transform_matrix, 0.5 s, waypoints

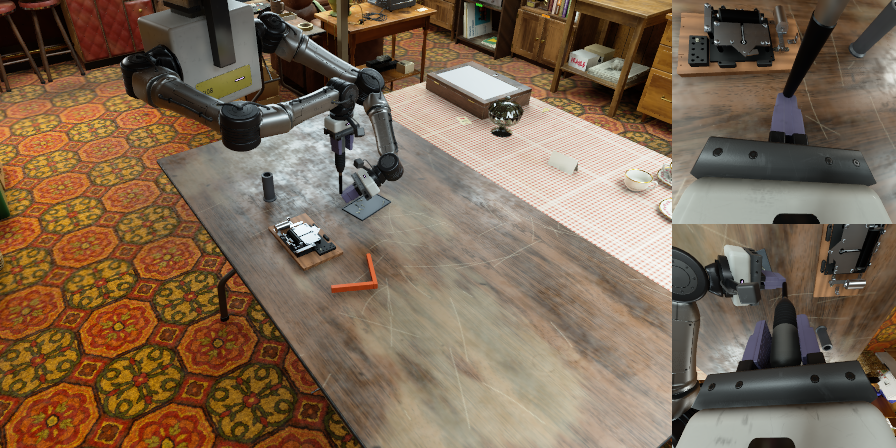R 458 129 277, 0 0 -100, -13 -99 0, 32. L 458 144 85, -45 -76 -47, -86 50 1, 0. Base. Camera 1413 -909 1083, -54 57 -62, 74 68 -2
right matrix: 0.992 -0.129 -0.004 0.458 -0.129 -0.992 -0.004 0.129 -0.003 0.005 -1.000 0.277; gripper: 0.032
left matrix: -0.231 -0.863 -0.449 0.458 -0.412 0.505 -0.759 0.144 0.882 0.009 -0.472 0.085; gripper: 0.000
base: 0.000 0.000 0.000

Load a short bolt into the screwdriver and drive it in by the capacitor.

right matrix: 0.967 0.253 -0.005 0.459 0.253 -0.967 -0.006 0.133 -0.007 0.004 -1.000 0.277; gripper: 0.000
left matrix: -0.228 -0.864 -0.449 0.458 -0.411 0.503 -0.760 0.144 0.883 0.011 -0.470 0.085
